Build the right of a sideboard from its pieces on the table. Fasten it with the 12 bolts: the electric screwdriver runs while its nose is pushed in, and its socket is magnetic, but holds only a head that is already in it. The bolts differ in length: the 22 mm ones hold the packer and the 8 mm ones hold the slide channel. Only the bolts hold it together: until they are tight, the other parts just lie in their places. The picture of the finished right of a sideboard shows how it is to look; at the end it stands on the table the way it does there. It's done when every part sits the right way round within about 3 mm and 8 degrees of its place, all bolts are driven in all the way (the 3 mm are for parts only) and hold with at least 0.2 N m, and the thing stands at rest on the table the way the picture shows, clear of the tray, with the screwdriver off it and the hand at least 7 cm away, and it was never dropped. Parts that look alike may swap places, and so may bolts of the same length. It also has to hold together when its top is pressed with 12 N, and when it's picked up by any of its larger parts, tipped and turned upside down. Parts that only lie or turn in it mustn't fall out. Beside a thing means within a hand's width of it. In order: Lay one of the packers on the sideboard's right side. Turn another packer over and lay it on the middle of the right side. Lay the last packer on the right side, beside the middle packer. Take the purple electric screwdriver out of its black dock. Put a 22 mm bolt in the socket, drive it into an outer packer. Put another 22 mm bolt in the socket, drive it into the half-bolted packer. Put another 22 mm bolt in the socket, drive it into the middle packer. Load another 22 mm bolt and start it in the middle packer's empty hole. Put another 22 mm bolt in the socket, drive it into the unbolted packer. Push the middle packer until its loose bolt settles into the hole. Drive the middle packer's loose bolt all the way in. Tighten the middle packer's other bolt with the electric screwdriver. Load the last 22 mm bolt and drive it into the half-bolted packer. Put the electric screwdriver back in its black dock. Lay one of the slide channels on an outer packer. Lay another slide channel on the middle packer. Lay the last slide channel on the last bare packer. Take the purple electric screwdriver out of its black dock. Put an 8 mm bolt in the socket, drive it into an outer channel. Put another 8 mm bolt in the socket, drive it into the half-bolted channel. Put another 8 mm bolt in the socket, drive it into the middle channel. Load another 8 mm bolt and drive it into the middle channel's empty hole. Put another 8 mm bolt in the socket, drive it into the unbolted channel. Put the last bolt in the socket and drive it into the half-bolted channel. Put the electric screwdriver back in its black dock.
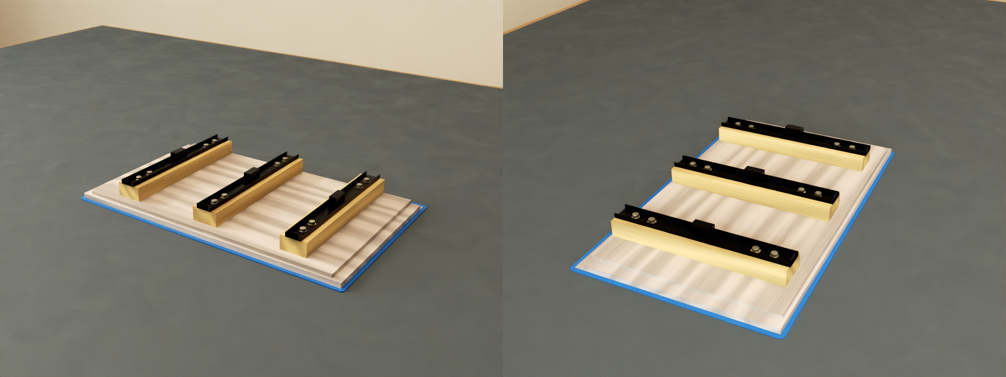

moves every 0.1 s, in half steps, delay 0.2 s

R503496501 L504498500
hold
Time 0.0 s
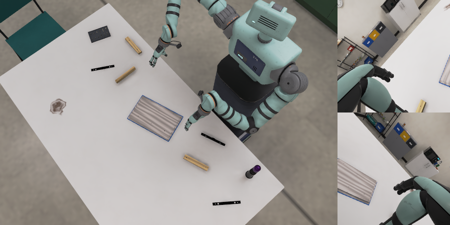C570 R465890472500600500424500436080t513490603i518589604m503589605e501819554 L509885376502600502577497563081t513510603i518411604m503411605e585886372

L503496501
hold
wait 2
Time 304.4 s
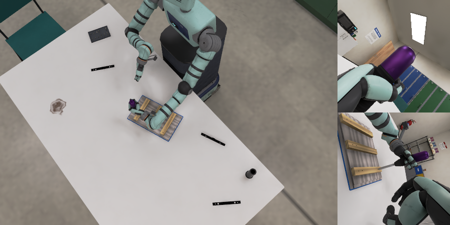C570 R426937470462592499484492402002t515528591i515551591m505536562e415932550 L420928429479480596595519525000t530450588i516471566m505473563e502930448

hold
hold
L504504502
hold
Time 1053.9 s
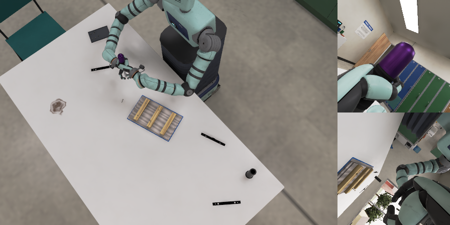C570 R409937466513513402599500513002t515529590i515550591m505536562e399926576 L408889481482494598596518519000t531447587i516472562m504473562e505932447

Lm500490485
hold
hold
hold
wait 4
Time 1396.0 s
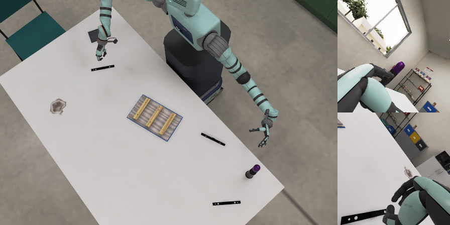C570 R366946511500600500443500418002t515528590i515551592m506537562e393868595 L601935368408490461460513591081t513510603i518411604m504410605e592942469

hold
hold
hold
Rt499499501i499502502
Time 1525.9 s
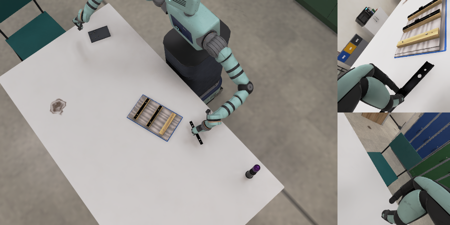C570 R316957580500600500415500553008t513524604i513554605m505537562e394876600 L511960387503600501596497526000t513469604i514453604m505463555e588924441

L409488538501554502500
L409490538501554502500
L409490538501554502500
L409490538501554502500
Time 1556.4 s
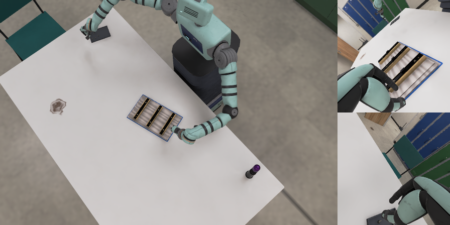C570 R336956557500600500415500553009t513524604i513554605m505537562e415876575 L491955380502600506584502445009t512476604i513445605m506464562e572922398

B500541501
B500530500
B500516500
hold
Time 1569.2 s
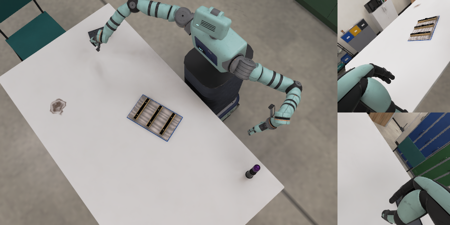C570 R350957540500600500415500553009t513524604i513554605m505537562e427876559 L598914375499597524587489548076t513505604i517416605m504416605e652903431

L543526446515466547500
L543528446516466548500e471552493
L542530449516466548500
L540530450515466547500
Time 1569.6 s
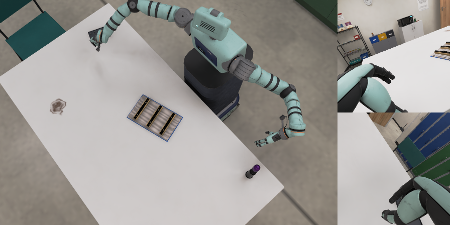C570 R350957540500600500415500553009t513524604i513554605m505537562e427876560 L607920361453583530569513572077t513505604i517416605m504416605e646918431

L540532450515464547500
L538532449516464548500
L536532450516466548500
L537532452518466547500
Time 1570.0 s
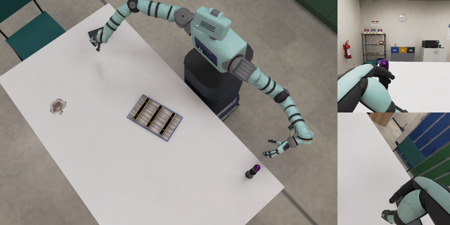C570 R350957540500600500415500553009t513524604i513554605m505537562e427876560 L614926350423559524544523587077t513505604i517416605m504416605e641924429

L532530452517464546500
L528528452517466546500
L521526456516468544500
L510524457514470540500
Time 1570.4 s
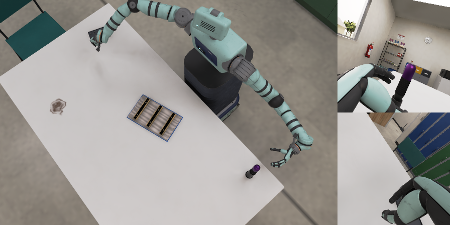C570 R350957540500600500415500553009t513524604i513554605m505537562e427876560 L622933337402520504508519598077t513505604i517416605m504416605e633932424

L487518461510474534500e457538492
L458508466507482521500
L443500477504490511500
L445496488
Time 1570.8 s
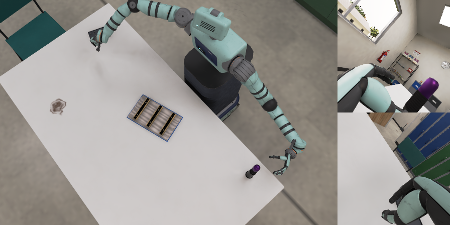C570 R350957540500600500415500553009t513524604i513554605m505537562e427876560 L620936327401496487487510599077t513505604i517416605m504416605e624939422

L460496495
hold
L498498501
hold
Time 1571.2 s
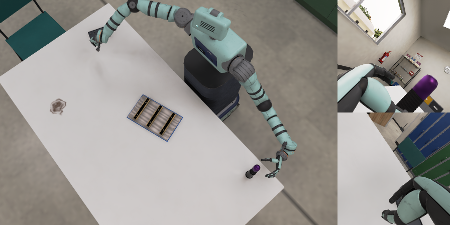C570 R350957540500600500415500553009t513524604i513554605m505537562e427876560 L611936325401494485485510598077t513505604i517416605m504416605e620943423

hold
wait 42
L496498500t500499500i500501500m500501500
L486498499
L472496495t500497501i500503501
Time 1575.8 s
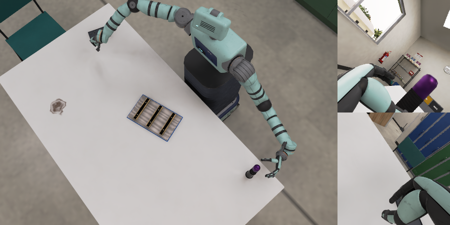C570 R350957540500600500415500553009t513524604i513554605m505537562e427876560 L610936325401494486485509598076t513505604i517416605m504416605e620943423

L457496492t500492501i500506501m500503500
L451498491501500502500t500485501i500510501m500505500
L454500492t501476500i500516501m500509500
L457500492t501477498i500515500m500509500
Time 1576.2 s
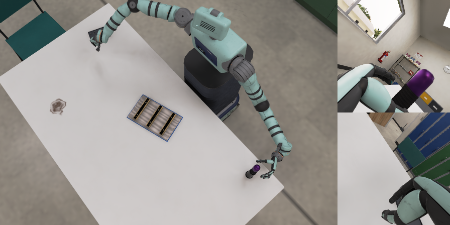C570 R350957540500600500415500553009t513524604i513554605m505537562e427876560 L601936323401494485485509598064t513497605i517423606m504419605e616945424

L455500493t500509499i500495499m500501500
L458498494t499510499i500496499m500504500
L463496496t499515499i500492499m500499500
L470496496t500501499i500502499m500505500
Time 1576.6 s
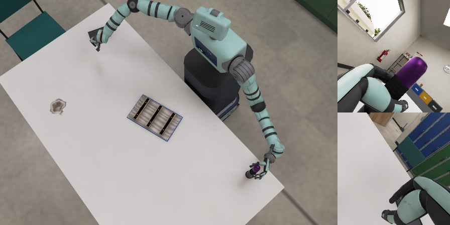C570 R350957540500600500415500553009t513524604i513554605m505537562e427876560 L591937322401493486485509598051t513490605i517428606m504425605e611948423

L479496496t500499500i500502500m500503500
L486496496t500495500i500505500m500505500
L490496499t500495500m500501500
L496496500t501485498i500509499m500504499
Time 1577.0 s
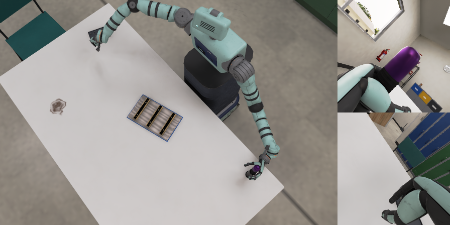C570 R350957540500600500415500553009t513524604i513554605m505537562e427876560 L586936320401493485485509598050t513492604i517430605m504430605e609949423

L498498501t501476496i500515498m500508499
Lt500502500i500499500m500501500
hold
Lt499514502
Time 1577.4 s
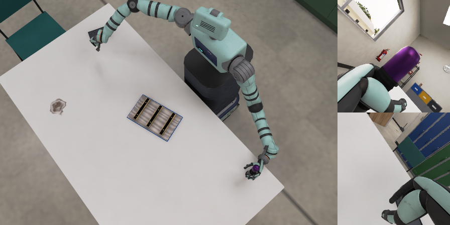C570 R350957540500600500415500553009t513524604i513554605m505537562e427876560 L585936320401493485485509598024t514475603i517441604m504435604e609949423

hold
Lt501500500i500506499m500502500
Lt506489499i500526487m500516493
Lt512474493i500535465m501532473
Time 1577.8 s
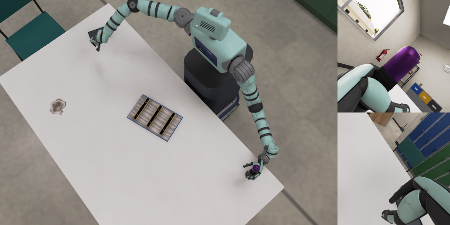C570 R350957540500600500415500553009t513524604i513554605m505537562e427876560 L585936320401494486485509598043t513488604i517434605m504433605e609949423

Lt513464485i500523453m501531461
Lt510470485m501517461
Lt505483490i500499483m500505477
Lt503488491i500498485m500501486
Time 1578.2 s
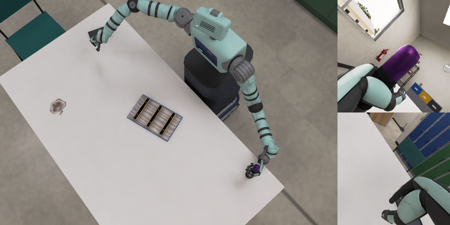C570 R350957540500600500415500553009t513524604i513554605m505537562e427876560 L585936320401494486485509598000t526457594i517468570m505466571e609949423

Lt501488491i500496482m500499485
Lt499487489i500495481m500499483
Lt499489492m500498482
L504492502t500490493i500493481m500497481
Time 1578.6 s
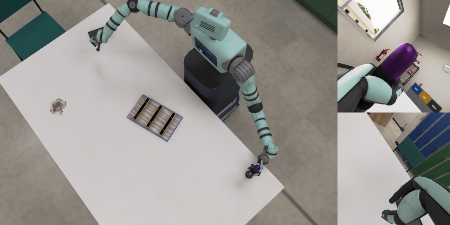C570 R350957540500600500415500553009t513524604i513554605m505537562e427876560 L585936320401493486485509598000t529451588i517467569m505468569e608949423

L504486502i500492478m500496480
L506476503t500490493i500494479m500495479
L506468503t500490493m500494479
L505454502t500489493i501493479m500492479
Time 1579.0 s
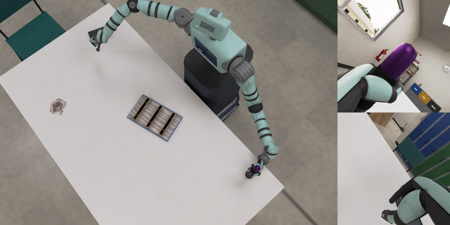C570 R350957540500600500415500553009t513524604i513554605m505537562e427876560 L585934320401493486485509598000t529450587i517468568m505469568e609948423

L504438502t500489493m500494478e518490495
L501428502t499488493i500493478
L499422503t499488493
L499422503t499487492i500494477m500494478
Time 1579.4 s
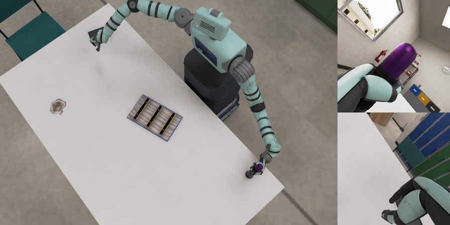C570 R350957540500600500415500553009t513524604i513554605m505537562e427876560 L585922320401493486485509598000t529449587i517468568m505470567e613946422

L501424502t499489493m500494477
L501434502t499488493
L501448502i500493476m500494476
L501466502t498487492i500494476
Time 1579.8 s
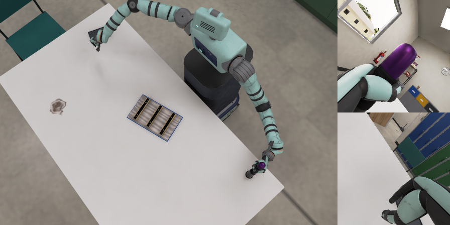C570 R350957540500600500415500553009t513524604i513554605m505537562e427876560 L585907320401493486485509599000t529449587i517469568m505471566e620941420

hold
L501494502t498486491i500494475
Lt498486490i500494476m500493476
Li500494475
hold
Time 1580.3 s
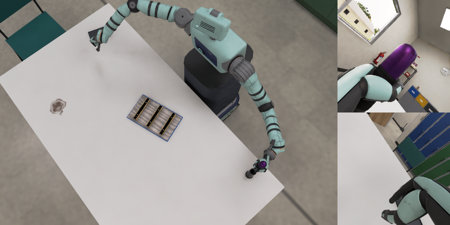C570 R350957540500600500415500553009t513524604i513554605m505537562e427876560 L585903320401493486485509599000t529448587i517470567m505472565e622939419

Lm500493475
hold
hold
hold
Lt498487491
hold
hold
hold
Lt498487492
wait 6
Lt499487491
hold
hold
hold
Lt498488492
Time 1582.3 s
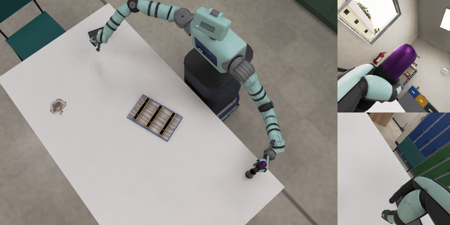C570 R350957540500600500415500553009t513524604i513554605m505537562e427876560 L585903320401493486485509599000t529449588i517470567m505472565e622939419

hold
hold
hold
hold
hold
Lt498488493
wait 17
Lt498488493
hold
hold
Li500493475
hold
hold
hold
hold
hold
hold
hold
Lt498487492
hold
hold
hold
hold
hold
Lt498487491
hold
hold
hold
hold
hold
hold
hold
hold
hold
hold
hold
hold
Lt498488493
hold
hold
Lm501492475
hold
hold
hold
Lm500492475
hold
hold
hold
hold
hold
L492496509499504498500
L476498523499510498500
L459498537500516500500t499488492
L442496551498524501500
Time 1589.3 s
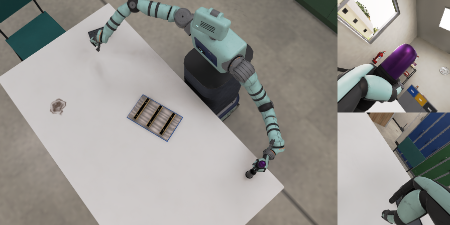C570 R350957540500600500415500553009t513524604i513554605m505537562e427876560 L582904322401493489489509599000t529449588i517470567m505472565e622940419

L433498561498528501500m500492475
L428498564498530501500t498488492
L425498563499530503500e482516508
L425496563499530503500
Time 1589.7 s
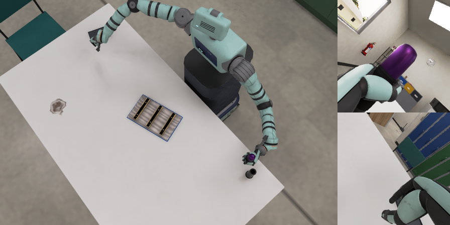C570 R350957540500600500415500553009t513524604i513554605m505537562e427876560 L568904335401492508507510599000t530449588i516470567m505473565e620942423

L425496563498530501500
L428496564498530501500
L429496565498530501500
L429498565498530501500
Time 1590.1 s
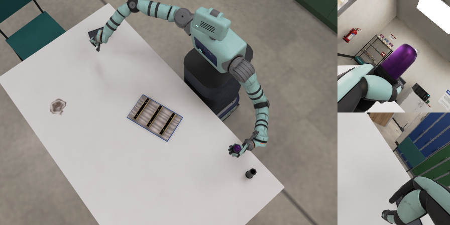C570 R350957540500600500415500553009t513524604i513554605m505537562e427876560 L553904347404490527526511596000t529449588i516470567m505473564e617945424

L429500565498530501500e472514495
L429498565498530501500
L430498563499530503500i500493475
L430498563499530503500
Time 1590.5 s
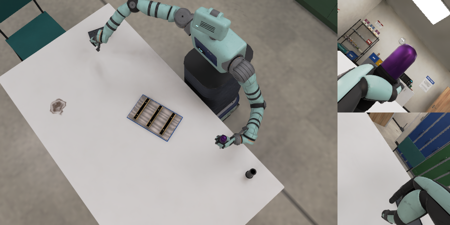C570 R350957540500600500415500553009t513524604i513554605m505537562e427876560 L534905364414488549548512587000t529449588i516470567m505473564e611948424

L438498553498526501500
L454496540497518499500t498489493
L473496525497512499500
hold
